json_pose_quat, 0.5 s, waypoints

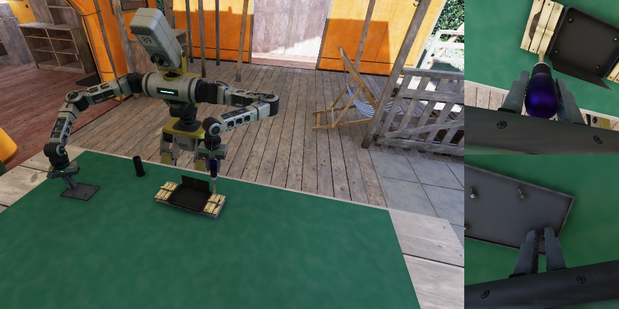R 512 -356 26, 0 0 -100, 56 -83 0, 11. L 358 332 189, 0 0 -100, 10 -99 0, 35. Base. Camera 1111 638 852, -78 -23 -59, -30 95 2
{"right": {"position": [0.512, -0.356, 0.026], "rotation": [0.000, 0.956, 0.293, -0.001], "gripper": 0.011}, "left": {"position": [0.358, 0.332, 0.189], "rotation": [0.001, -0.999, -0.051, 0.001], "gripper": 0.035}, "base": [0.000, 0.000, 0.000]}

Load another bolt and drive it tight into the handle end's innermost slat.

{"right": {"rotation": [0.000, 0.956, 0.294, 0.000]}, "left": {"position": [0.355, 0.333, 0.186], "gripper": 0.000}}
